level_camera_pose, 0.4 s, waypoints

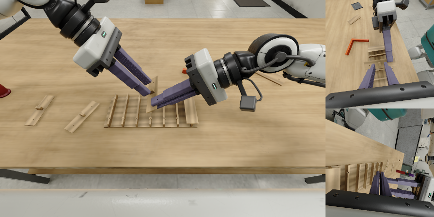R -15 287 223, -82 57 0, -57 -82 1, 4. L -49 267 267, 57 82 -1, -1 -1 -100, 33. Base. Camera 397, 0 82 58, 100 0 0
R496572306418557500443418501004 L488567317557582499499499400033 B500500500

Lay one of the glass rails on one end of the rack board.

R496572306418557500443418501001 L491571317557582500500500400033 B501500500
